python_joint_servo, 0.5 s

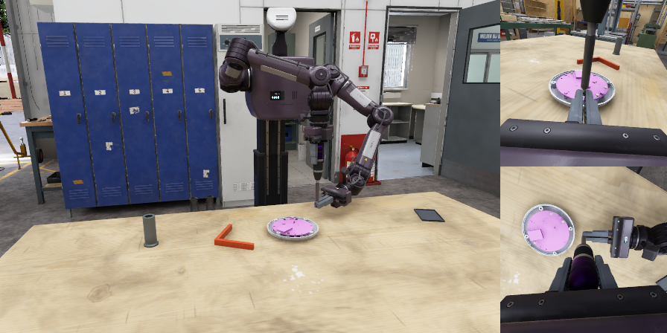R joints 107 5 -114 84 -69 19 140, 491 21 1000, 1 1 -100, -50 87 0, 34. L joints 41 42 -99 79 23 28 -126, 487 30 830, 42 -89 -17, -91 -42 0, 3. Torso joints 787. Base. Camera 1615 -442 1273, -95 18 -24, 19 98 -2
right.servo_j([1.875, 0.080, -1.988, 1.468, -1.199, 0.331, 2.444])
right.gripper.move(0.034)
left.servo_j([0.713, 0.735, -1.729, 1.379, 0.408, 0.485, -2.202])
left.gripper.move(0.003)
torso.move(0.787)
base.move(0.000, 0.000, 0.000)

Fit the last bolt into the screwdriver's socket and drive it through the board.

right.servo_j([1.872, 0.079, -1.990, 1.465, -1.200, 0.329, 2.441])
right.gripper.move(0.000)
left.servo_j([0.712, 0.734, -1.727, 1.379, 0.414, 0.490, -2.201])
left.gripper.move(0.000)
